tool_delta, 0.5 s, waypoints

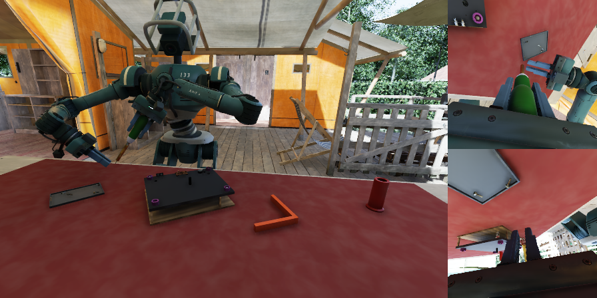R -428 280 710, 68 71 17, -28 4 96, 12. L -316 167 734, -56 82 -13, -79 -58 -19, 34. Base. Camera 370, 1 30 95, 100 -2 0

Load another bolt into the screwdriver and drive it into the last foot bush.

R525485486488519421500 L592488462524495516466 B500500500
